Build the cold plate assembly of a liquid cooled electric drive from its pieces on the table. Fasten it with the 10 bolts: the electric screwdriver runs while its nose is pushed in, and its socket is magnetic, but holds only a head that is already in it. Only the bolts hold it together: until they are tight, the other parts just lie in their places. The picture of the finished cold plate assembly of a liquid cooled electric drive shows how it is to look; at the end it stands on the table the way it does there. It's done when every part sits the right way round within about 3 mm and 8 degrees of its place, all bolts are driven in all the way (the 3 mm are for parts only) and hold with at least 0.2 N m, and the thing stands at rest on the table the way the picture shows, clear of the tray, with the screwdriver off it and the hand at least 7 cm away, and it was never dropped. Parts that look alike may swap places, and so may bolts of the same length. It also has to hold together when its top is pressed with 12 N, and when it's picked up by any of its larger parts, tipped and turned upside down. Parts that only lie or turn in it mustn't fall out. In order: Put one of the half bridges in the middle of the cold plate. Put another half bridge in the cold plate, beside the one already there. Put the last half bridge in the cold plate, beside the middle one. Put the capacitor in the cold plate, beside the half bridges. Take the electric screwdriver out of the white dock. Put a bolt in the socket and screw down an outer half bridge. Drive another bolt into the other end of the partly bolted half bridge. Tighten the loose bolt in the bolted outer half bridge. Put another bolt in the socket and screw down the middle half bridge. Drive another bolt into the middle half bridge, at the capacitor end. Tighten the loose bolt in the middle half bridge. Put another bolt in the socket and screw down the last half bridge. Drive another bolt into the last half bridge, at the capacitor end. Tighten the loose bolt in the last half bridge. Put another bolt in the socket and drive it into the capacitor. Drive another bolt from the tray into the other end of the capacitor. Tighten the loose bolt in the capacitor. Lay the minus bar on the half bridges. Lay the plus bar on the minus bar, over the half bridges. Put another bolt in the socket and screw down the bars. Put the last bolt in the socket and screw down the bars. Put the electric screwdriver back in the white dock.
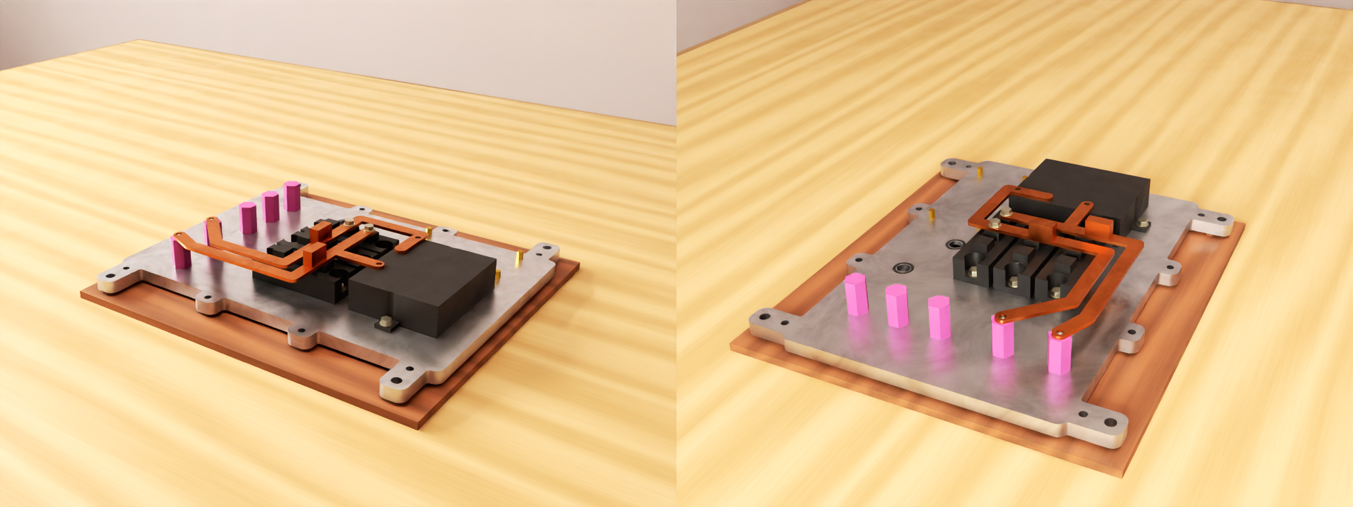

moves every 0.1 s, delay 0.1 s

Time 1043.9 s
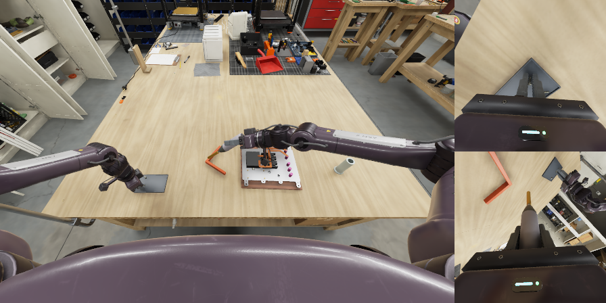C555 R502626349418549529446446436036e613562284 L395682322500600500436500577004e378562269 E500555

hold
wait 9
L501499498
L501497498
L501492499
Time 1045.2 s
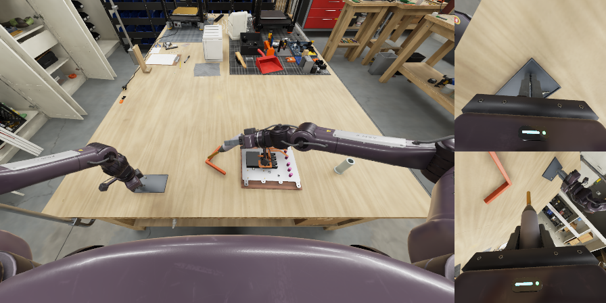C555 R502626349417549529446446436036e613562284 L395682321500600500436500576003e377562268 E500555

L502485500
L509480502500502499500
L518478505500504496500
L530482509500507493500
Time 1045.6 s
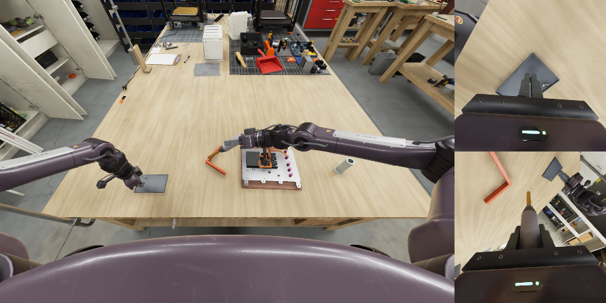C555 R502626349417549529446446436036e613562284 L399674323503600500438502578003e376559267 E500555

L541488513501511491500e508498516
L550490515501514489500
L555490516502514488500
L555491515503514488500
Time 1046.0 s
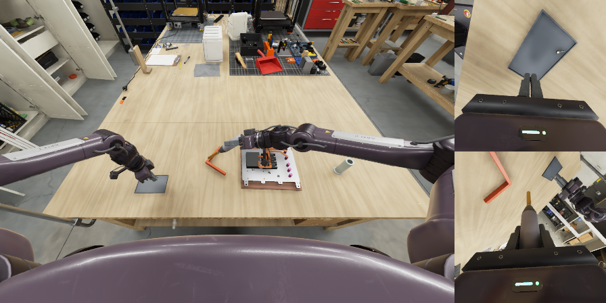C555 R502628349417549529446446436036e613562284 L420670330519598500455509589003e380561273 E500555

L552490515504514488500
L553489517505514487500e514502521
L555489518505514487500
L554489519506513488500
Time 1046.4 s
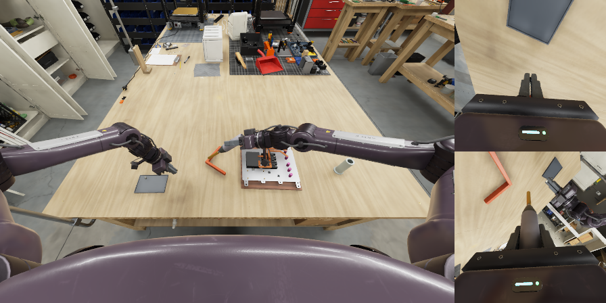C555 R502627349418549529446446436036e613562284 L444665338538593500478509597003e386561282 E500555

L553491517506513488500
L549491514506512489500
L545491512506509491500
L534491508505506493500e513502513
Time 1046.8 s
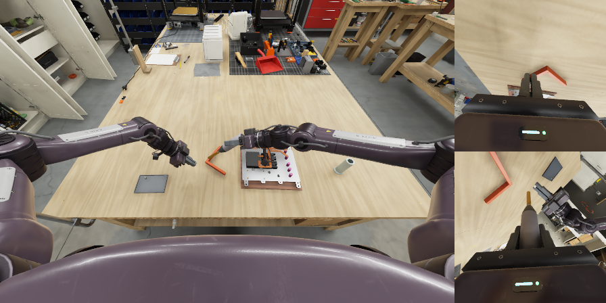C555 R502627349417549529446446436036e613562283 L465662345552585500496503600003e393565289 E500555

L523491504503504495500
L512493502
L505496500
L501498499
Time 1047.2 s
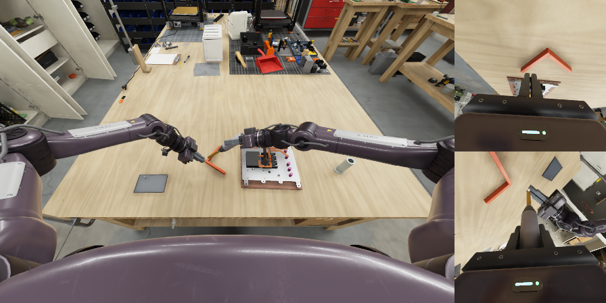C555 R502626349417549529446446436036e613562283 L472659346556583500500500600003e395563291 E500555

hold
hold
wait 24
L502498498
L504497498
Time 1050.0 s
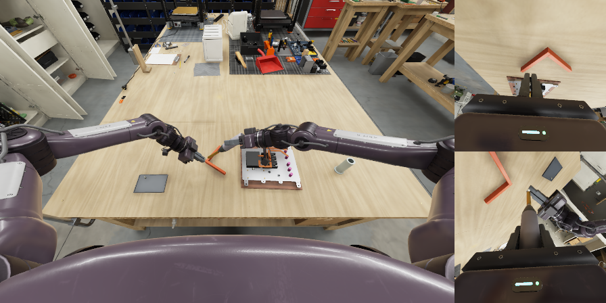C555 R502626349417549529446446436036e613562283 L473658346556583500500500600003e395563291 E500555

L506495499
L507493499
L506494499
L504495499
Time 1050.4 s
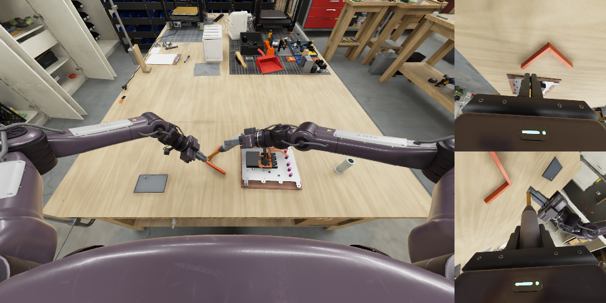C555 R502626349417549529446445436036e613562283 L475656346556583500500500600003e396563292 E500555

L502496499
L501497499
L501498498
L502498498
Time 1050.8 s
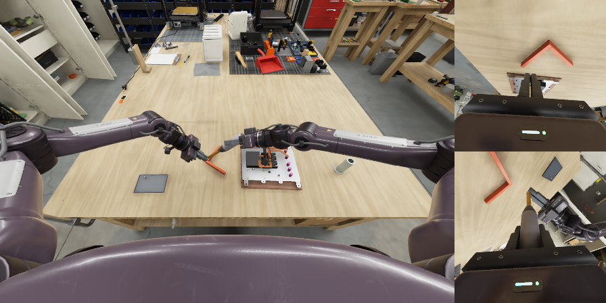C555 R502626349417549528446445436036e613562283 L476655346556583500500500600003e396563292 E500555

hold
hold
hold
L500497499
L500497500
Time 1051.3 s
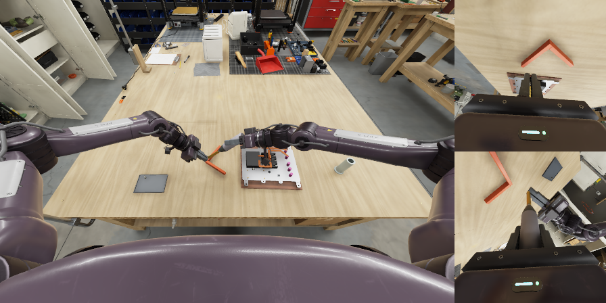C555 R502626349417549528446445436036e613561283 L476655346555583500500500600003e396563292 E500555

L501498501
L503499500
L503500499
L503499498
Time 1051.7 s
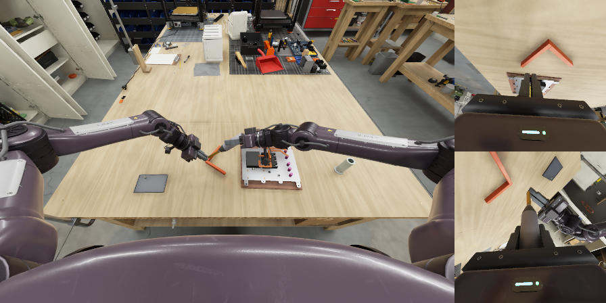C555 R502626349418549529445446436036e613561283 L476655346555583500500501600003e396563292 E500555

L502498497
L500497497
L500496498501501499500
L502496500
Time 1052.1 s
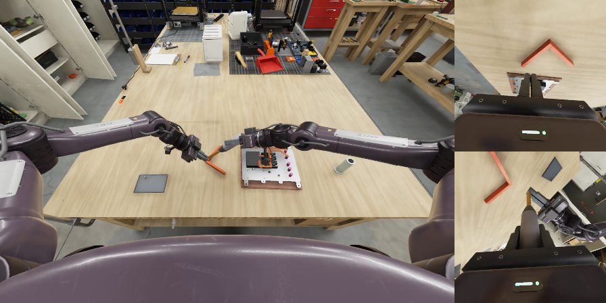C555 R502626349417549528446445436036e613561283 L476655346555583500500500600003e396563292 E500555

L504496500
L505495500
L506494500500500499500
L505494499
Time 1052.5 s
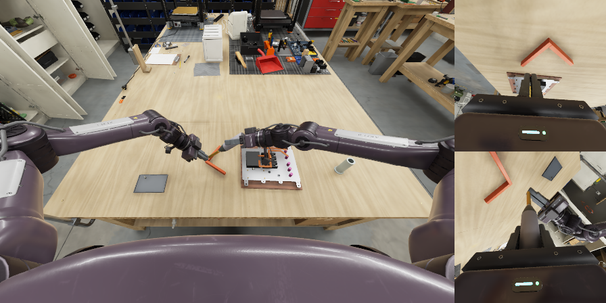C555 R502625349418549529446446436036e613561283 L477654346555583500500500600003e396562292 E500555

L504494499
L503496499
hold
L502497499
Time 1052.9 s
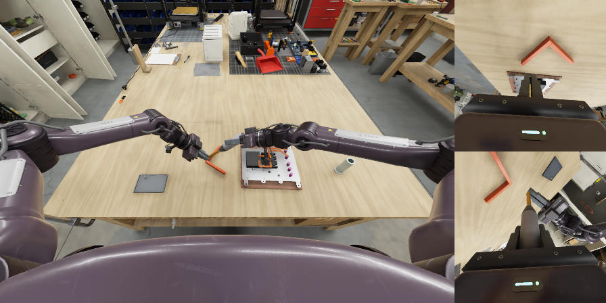C555 R502625349417549529446446436036e613561283 L477654346555583500500500600003e397562293 E500555

L501498499
L499500498
L498501498
hold
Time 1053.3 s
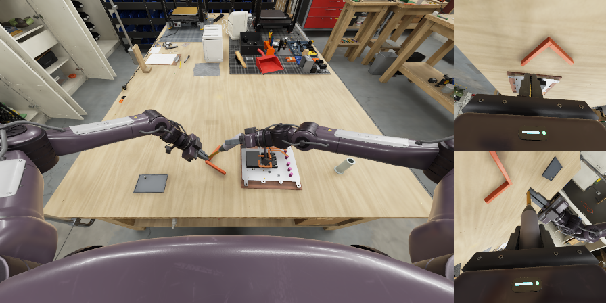C555 R502626349417549529446446436036e613561283 L477654346556583500500500600003e396563292 E500555

L499499499
hold
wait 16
L500500499500500500514
L500500499500500500512
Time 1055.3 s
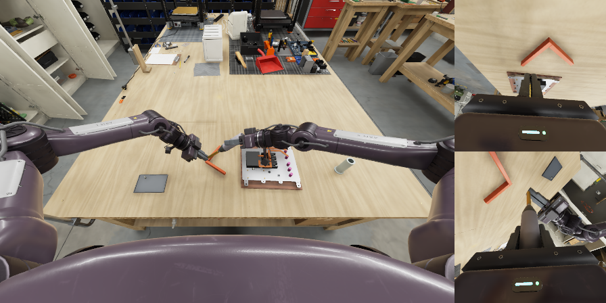C555 R502626349417548529446445436036e613562283 L477655346556583500500500600003e396563292 E500555

hold
L500499498
hold
hold
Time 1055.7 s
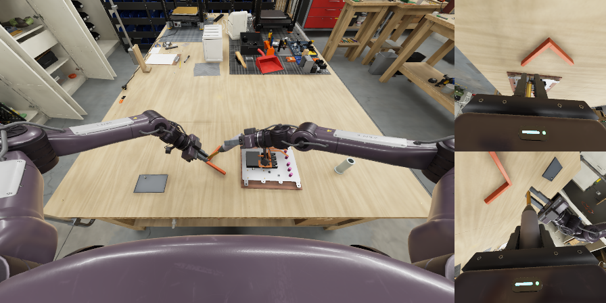C555 R502626349417549528446445436036e613562283 L477655346556583500500500600015e396563292 E500555

hold
L500499499
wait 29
R501498499 L499498499
R502497499 L497496499500500500494
R505496499501500499500 L492491499501501501500
R511495499500501497500 L484488498503502502500
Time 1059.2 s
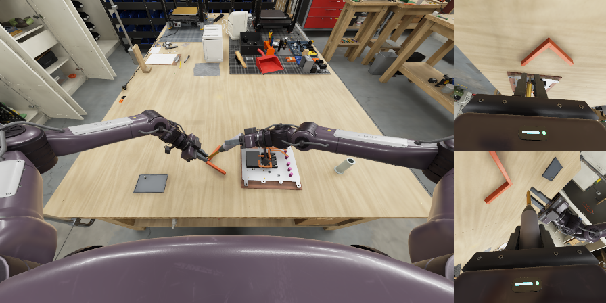C555 R502625349418549529446446436036e613561283 L476654346556583500501500600015e395562291 E500555

R524495500499502491500 L473492496505504505504
R536494501499503485500 L464498493508508509500
R547494502499505480500 L455505491511512513500e488486489
R555495503499505477500 L449511490513514516500
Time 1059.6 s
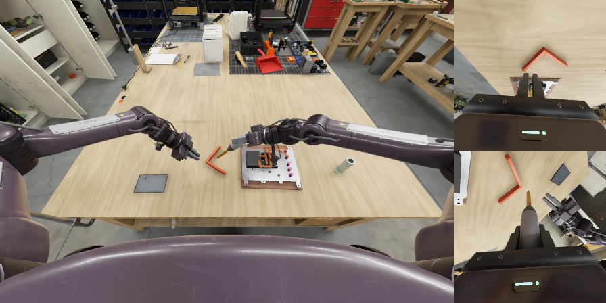C555 R515624350429563531434456439036e618554278 L462652345547588504511490599009e389556286 E500555

R559495503498505474500 L445515490513516518500
R560495502498506473500e499478500 L444517490512517519500
R557495503498506476500 L444516490511517520500
R550499502498505479500 L444515489510518520500
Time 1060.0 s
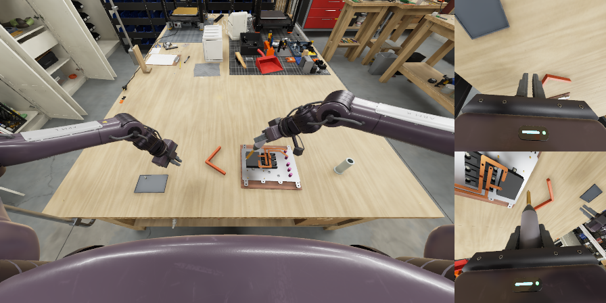C555 R541624352461586534417484446036e619547276 L438660341523596513539479589009e383554279 E500555

R537507499498503485500 L443515489508518521500
R523511499499502490500 L442515491507518521500e491506485
R512512498499501495500e495499506 L444515490505517521500
R503508498 L450514490504515519500e493509487
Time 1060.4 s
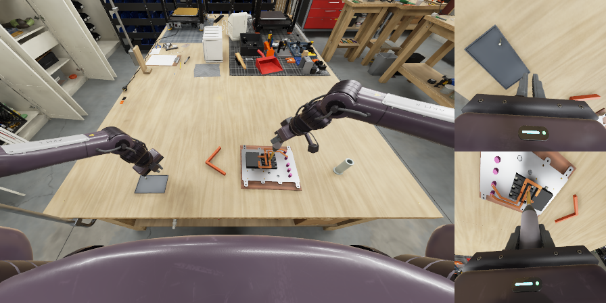C555 R555627352481592533413499450036e619545277 L412667337497598522568486572009e378555271 E500555

R500503499e497499504 L461512493503512515500
L472512494501508511500e499507497
L486511498501504506500
L494513496500501503500
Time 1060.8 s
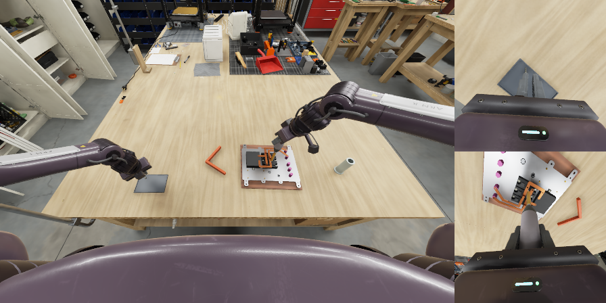C555 R555628352481593532413499450036e619544277 L396672335481595526580499560009e377557269 E500555

L499506499
L500502499
L501500499
hold
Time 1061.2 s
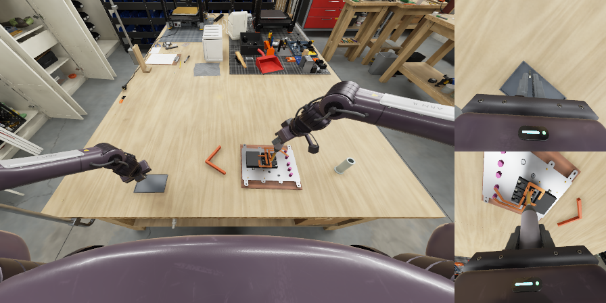C555 R555628352481593532413499450036e618544277 L396674334480594527581501559009e377557269 E500555

L500499499
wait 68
L500500499499500499505
L500501499497499497500
L500503500492496492500
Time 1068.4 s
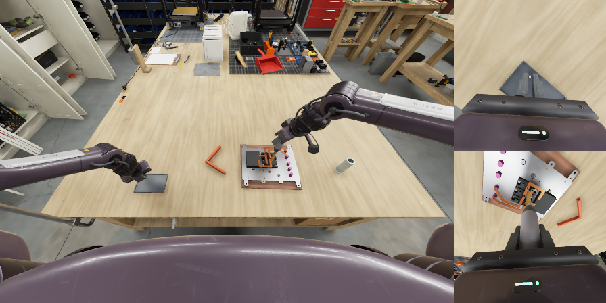C555 R555628352481593532413499450036e619544277 L395675334481595525580500560009e378557270 E500555

L499506500485492487500
L499507500483492486500
L499505500487494489500
L500503500493497494500
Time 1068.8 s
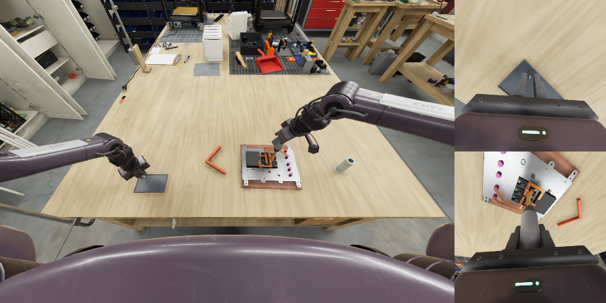C555 R555628352481593532413499450036e619544277 L395678335497600504574500568014e382560277 E500555

L501503498
L500502498
R501498498 L500502499
L501502499
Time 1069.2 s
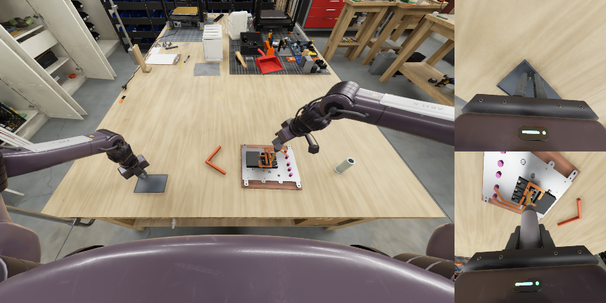C555 R555628352481593532413499450036e619544277 L395679335500600500573500569014e383561279 E500555

L501502499500499500500
L500501499500499500486
hold
hold
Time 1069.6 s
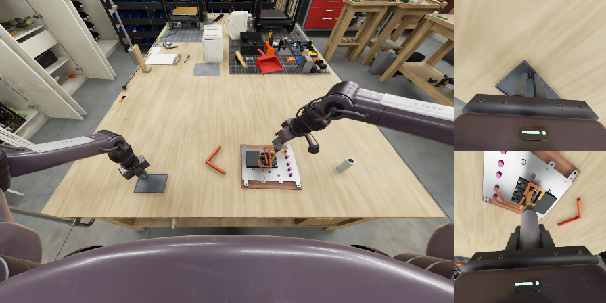C555 R555628352481593532413499450036e619544277 L395680335500600500572500569014e384561279 E500555

hold
hold
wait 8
L500498498
L500498497
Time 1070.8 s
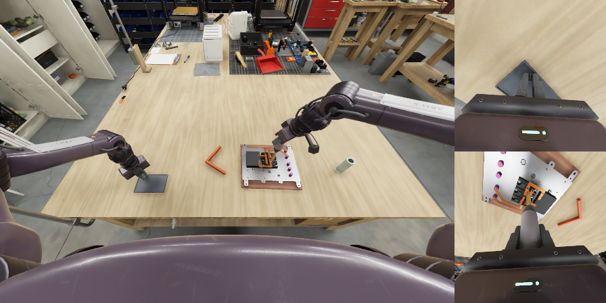C555 R555628352481593532413499450036e619544277 L395680335500600500572500569008e384561279 E500555

L501498495
L501499493
L501499493
L500499493
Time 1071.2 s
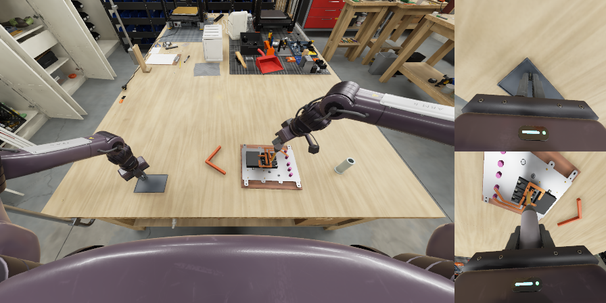C555 R555628352481593532413499450036e619544277 L395680332500600500572500569008e382561277 E500555

L500499493
L500500494
L501500496
L501500497500500500514
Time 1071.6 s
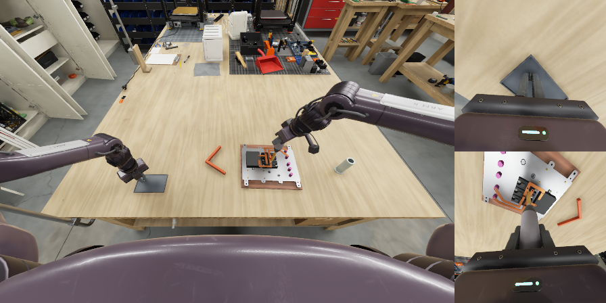C555 R555628352481593532413499450036e619544277 L395680330500600500572500569008e381560276 E500555

L501500499500500500506
L500499499
hold
hold
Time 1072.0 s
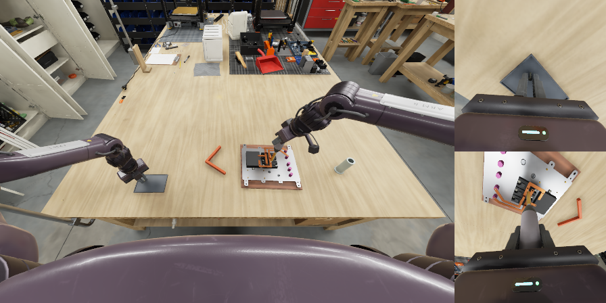C555 R555628352481593532413499450036e619544277 L395680330500600499572500569022e381560276 E500555

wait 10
L500499499500500500495
L500498499
L500495499502502501500
L501491499506505504500
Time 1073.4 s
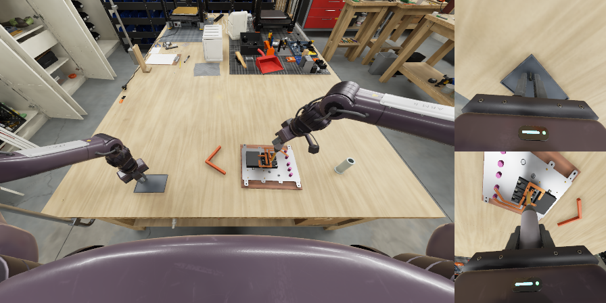C555 R555628352481593532413499450036e619544277 L395680330500600500572500569009e381560275 E500555

L501489499510508508500
L502488498515512512500
L502490498517513512500
L502492498513510509500
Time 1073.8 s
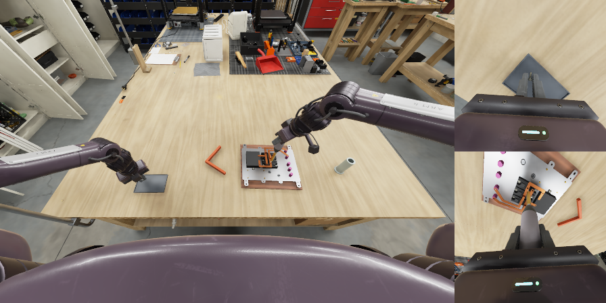C555 R555628352481593532413499450036e619544277 L396675330488597519582499557009e376557266 E500555

L501496498507505506500
hold
L500500500501501500500
hold
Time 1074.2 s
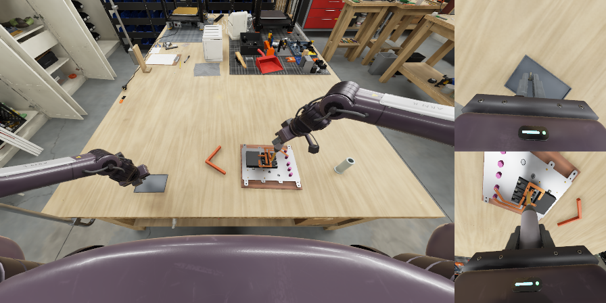C555 R555628352481593532413499450036e619544277 L396674330483594529586500551009e375557264 E500555

L500499498500500500500
hold
hold
hold
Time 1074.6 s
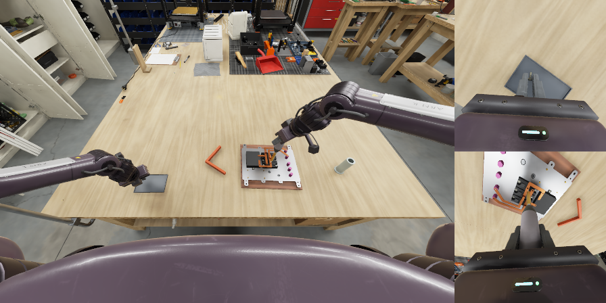C555 R555628352481593532413499450036e619544277 L396674330483594529586500551009e375557264 E500555

hold
hold
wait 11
L500499499499500500500
R501501498 L500501500497500498500
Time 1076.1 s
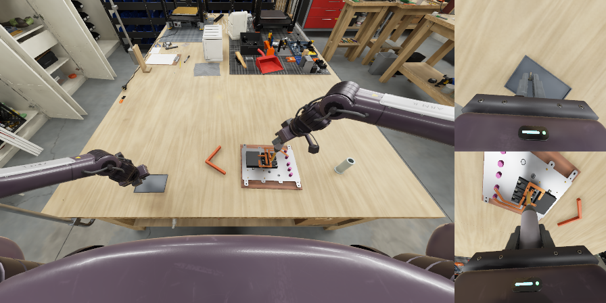C555 R555628352481593532413499450036e619544277 L396674330483594528586500551009e375557264 E500555

R502503498 L500503501493500495500
R502505498 L500507501487499492500
R501505499 L499508502483498490500
R501504499 L499508501484499490500
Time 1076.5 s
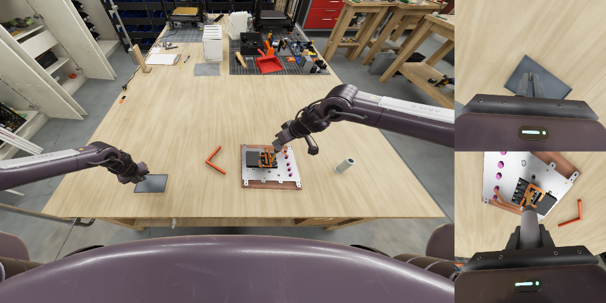C555 R556631352481593532413499450036e619545277 L395677331493599511585500552009e378558271 E500555

R501502499 L500506500489499493500
R501500498 L500504499494499497500
R501499497 L500503499498500499500
R500500497 L501504498
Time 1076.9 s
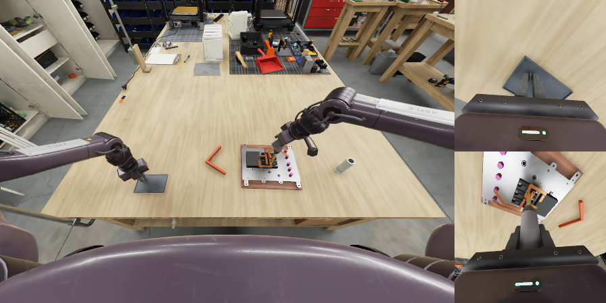C555 R556632352481593532413499450036e619545277 L395680331500600499585500553009e382560277 E500555

R500501499 L501504499
hold
R500500501 L500501499500500500495
R499499500 L500501499500500500495
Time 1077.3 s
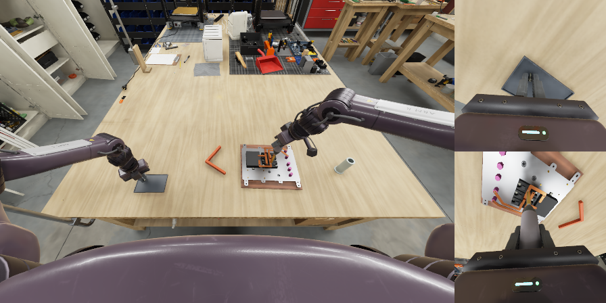C555 R556633352480593532413499450036e618546278 L395681332500600499585500553009e382561277 E500555

R498498498 L500500499500500500495
R499497497
R500497497
R502498497
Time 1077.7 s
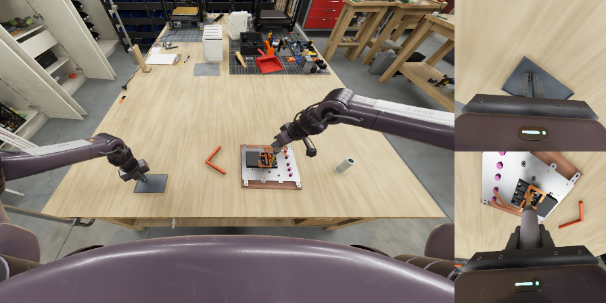C555 R555632352481593533413500450036e618546277 L395681331500600499585500553008e382561277 E500555

R502498498
R502498499
R502498500
R501499500500500499500
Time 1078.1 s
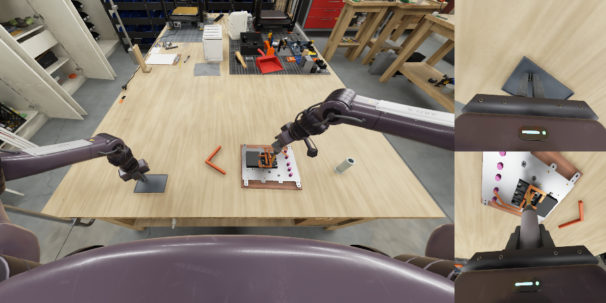C555 R556632352480592532413499450036e619546277 L395681331500600499585500553008e382561277 E500555

R500499500
R499499500
hold
R500499498
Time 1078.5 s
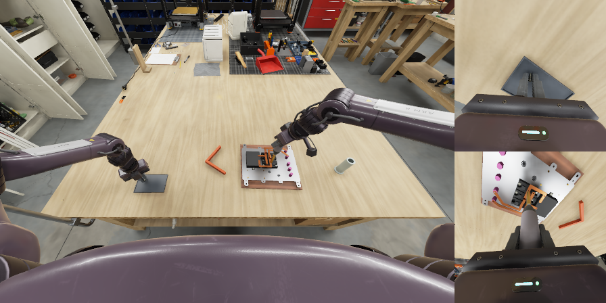C555 R556633352481593532413500450036e618546278 L395681331500600499585500553008e382561277 E500555

R501500497
R501501498
R501502499
R501502499e497498504
